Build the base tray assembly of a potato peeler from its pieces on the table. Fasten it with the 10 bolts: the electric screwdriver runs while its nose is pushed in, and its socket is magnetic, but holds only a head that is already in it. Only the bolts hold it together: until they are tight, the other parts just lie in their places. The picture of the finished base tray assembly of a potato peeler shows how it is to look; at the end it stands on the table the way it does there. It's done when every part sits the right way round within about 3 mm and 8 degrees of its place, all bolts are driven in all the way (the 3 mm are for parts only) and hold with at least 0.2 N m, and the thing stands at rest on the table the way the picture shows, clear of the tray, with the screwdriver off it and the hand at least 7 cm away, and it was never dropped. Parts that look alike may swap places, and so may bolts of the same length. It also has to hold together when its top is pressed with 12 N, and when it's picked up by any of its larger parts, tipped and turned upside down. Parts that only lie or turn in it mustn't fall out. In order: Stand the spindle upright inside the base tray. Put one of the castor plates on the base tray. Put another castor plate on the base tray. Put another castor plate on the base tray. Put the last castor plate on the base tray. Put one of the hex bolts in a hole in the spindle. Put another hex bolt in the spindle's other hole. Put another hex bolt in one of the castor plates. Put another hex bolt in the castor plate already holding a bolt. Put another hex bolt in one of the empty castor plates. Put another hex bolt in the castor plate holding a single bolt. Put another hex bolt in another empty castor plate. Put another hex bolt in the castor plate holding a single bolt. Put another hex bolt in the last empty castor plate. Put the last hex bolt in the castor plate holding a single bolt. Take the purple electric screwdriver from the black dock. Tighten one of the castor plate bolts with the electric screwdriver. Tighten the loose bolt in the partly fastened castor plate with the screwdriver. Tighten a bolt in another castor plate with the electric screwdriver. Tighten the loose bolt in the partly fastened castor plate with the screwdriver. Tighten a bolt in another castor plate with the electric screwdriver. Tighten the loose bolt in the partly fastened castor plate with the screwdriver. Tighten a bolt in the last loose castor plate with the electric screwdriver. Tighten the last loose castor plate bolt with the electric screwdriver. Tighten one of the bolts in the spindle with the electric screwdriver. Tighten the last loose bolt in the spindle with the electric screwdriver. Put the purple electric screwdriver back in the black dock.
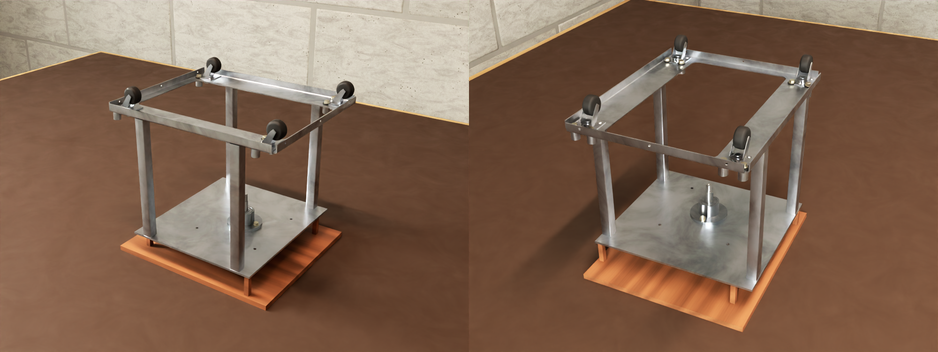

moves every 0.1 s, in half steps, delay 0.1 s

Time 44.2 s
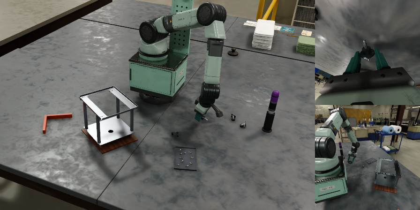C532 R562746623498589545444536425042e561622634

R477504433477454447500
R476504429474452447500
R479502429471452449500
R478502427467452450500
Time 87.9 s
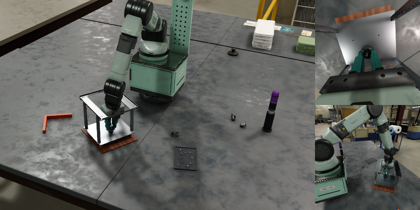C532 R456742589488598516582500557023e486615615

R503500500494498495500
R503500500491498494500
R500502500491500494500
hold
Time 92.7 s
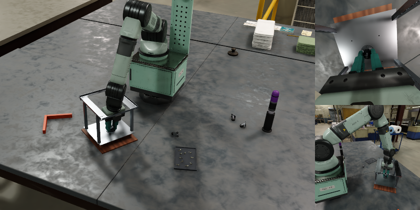C532 R456745590487598516582502558023e484616614

R498504501497500495500
R498504501501500494500
R500504500505500497500
R500504500506500498500
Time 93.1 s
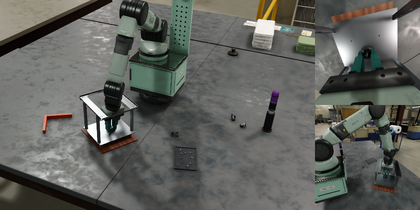C532 R456746590490599513582501558023e480616616

R500504500507498503500
R500504500506498505500
R501504502503500505500
R501504502501500504500
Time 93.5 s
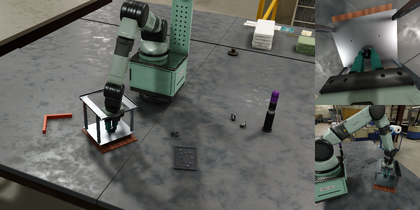C532 R456746590489598518581498558023e482617614

R501504502498500504500
R500502503496500498500
R498502501
R498504501
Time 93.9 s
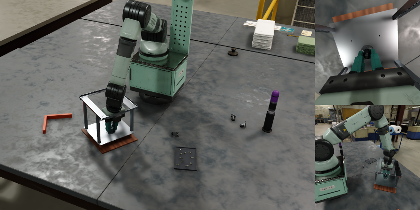C532 R456746590487598517581501558023e483617614

hold
hold
hold
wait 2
Re471500508
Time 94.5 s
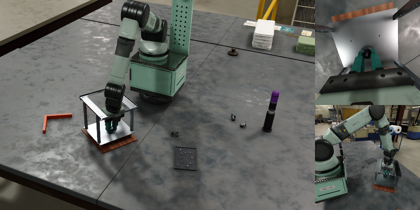C532 R456747590488598516581500558023e482617614

R500502500500500500508
hold
hold
R500504500
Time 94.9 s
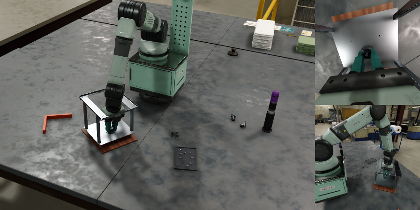C532 R456747590488598516581500558023e479617615

hold
hold
R498502501
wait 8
R498504501500500500515
R498504501500500500511
hold
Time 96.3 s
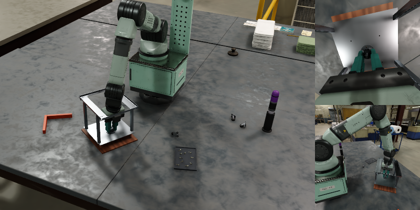C532 R456747590489598516581500558030e478617616

hold
R502500499
hold
hold
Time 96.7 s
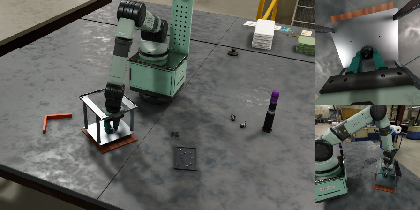C532 R456747590488598516581500558034e478617615

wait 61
R500496500
R500490500
R500474500
R500458500
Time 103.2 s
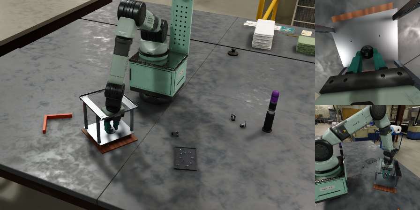C532 R456746590488598516581500558034e479617616

R500436500
R500416500
R500402500
R501398502
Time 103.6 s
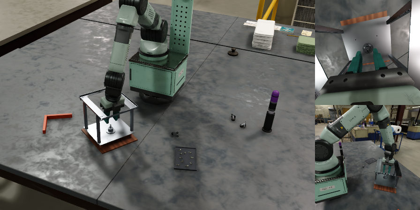C532 R456731590488598516581500558034e480607622

R500394500
R500394500
R498396501
R497398502502502499500
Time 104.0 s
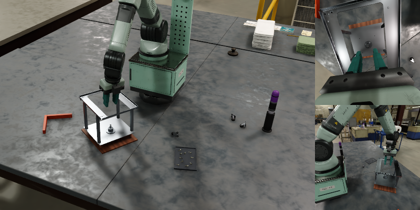C532 R456709590488598516581500558034e482594633

R493414510500504497500
R485436520499508496503
R472466540497514492500
R459498556493518490500
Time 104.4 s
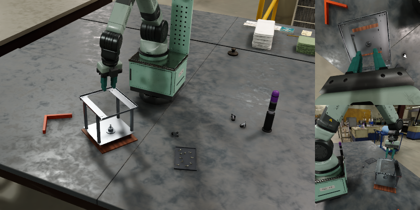C532 R454692593491598515584499555035e484586644

R450518571493524490497
R446530576493526490500
R444534577491528491500
R444536577491530494500
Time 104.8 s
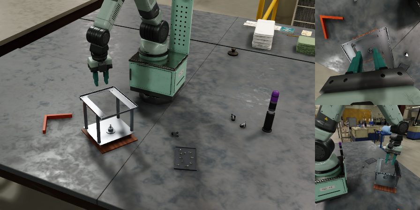C532 R444696608501599511592495540034e478583651

R446540576492530496500
R446546573493528497500
R451554569494526499500
R455564567496526501503
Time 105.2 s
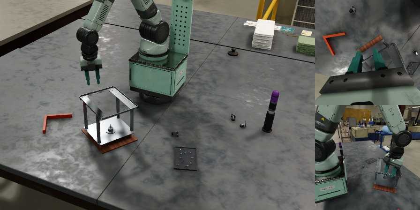C532 R434704622505600505597494522034e470584656

R460570561497524502500
R460576561497524502497
R460578558498522504500
R458578557499522506500
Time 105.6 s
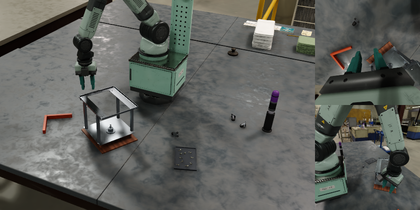C532 R425719635505600501600495504037e457590657

R461570552499522506500
R463564548501520504500
R473548534500514503500
R482534523500510503500
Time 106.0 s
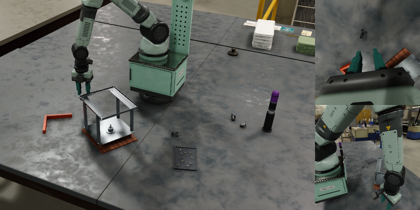C532 R417734646502600500599498488034e444600659

R491516511501506502503
hold
R501500502500500500497
hold
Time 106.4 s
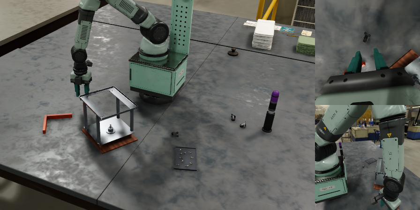C532 R414738650501600500599499483037e440603659

R500500500
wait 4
R500500500500500500503
hold
hold
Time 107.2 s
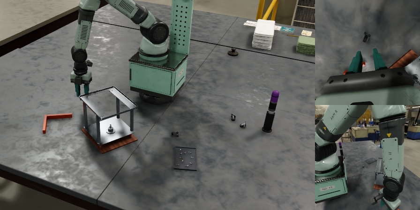C532 R414738650501600500599499483034e440603660

R500500500500500500497
hold
hold
hold
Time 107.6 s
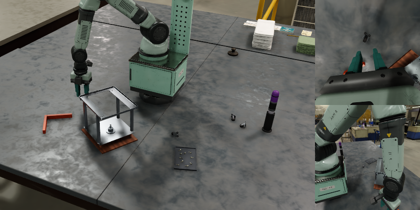C532 R414738650501600500599499483034e440603660

hold
hold
R500500500500500500503
hold
R500500500500500500497
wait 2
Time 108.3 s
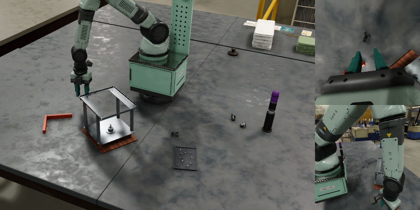C532 R414738650501600500599499483037e440603660

hold
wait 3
R500500500500500500503
hold
hold
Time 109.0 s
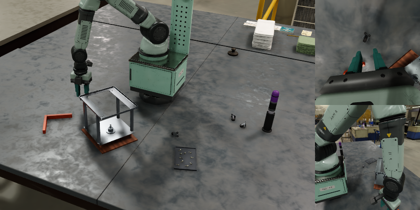C532 R414738650501600500599499483036e440603660

R500500500500500500497
hold
hold
hold
hold
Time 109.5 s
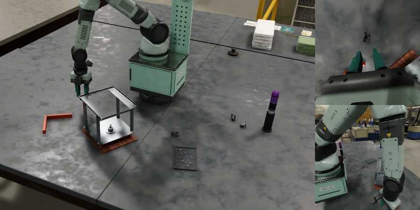C532 R414738650501600500599499483033e440603660

hold
hold
R500500500500500500503
hold
R500500500500500500497
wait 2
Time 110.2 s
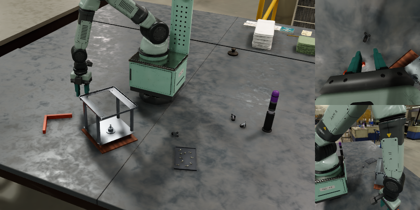C532 R414738650501600500599499483034e440603660

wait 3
R500500500500500500503
hold
hold
R500500500500500500497
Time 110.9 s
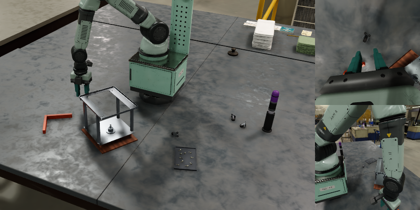C532 R414738650501600500599499483036e440603660

hold
hold
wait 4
R500500500500500500503
hold
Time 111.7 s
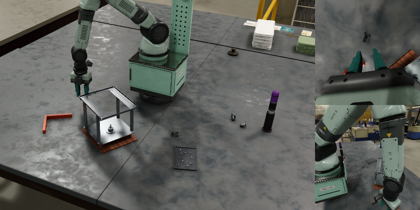C532 R414738650501600500599499483033e440603660

hold
R500500500500500500497
hold
hold
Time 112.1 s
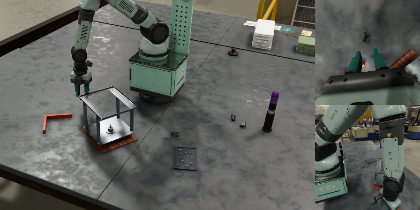C532 R414738650501600500599499483036e440603660

R500504503500510500500
R500510507500522500500
R500520514500540500500
R501528522500558500497
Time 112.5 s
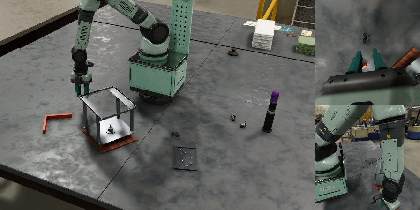C532 R414739650501600500597499476033e439604659

R502530523500566500508
R501530522500564500497
R500524517501552502500
R499516513501534502500
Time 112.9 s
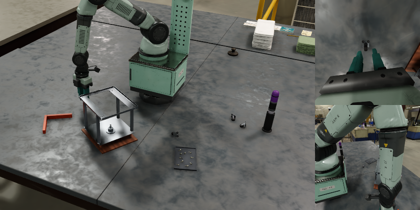C532 R414746655501600500574499433027e435608660

R500508507500518500497
hold
hold
R499500498500500500500
hold
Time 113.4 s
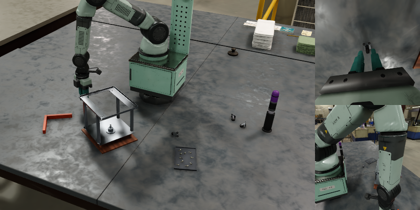C532 R414748657500600500566500425024e434610660

R500500500
R500500500500500500503
hold
R500500500500500500497
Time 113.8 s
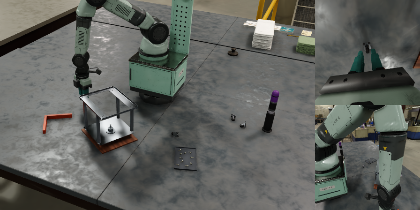C532 R414748657500600500566500425027e434610660

hold
hold
R500500500500500500496
R500500500500500500508
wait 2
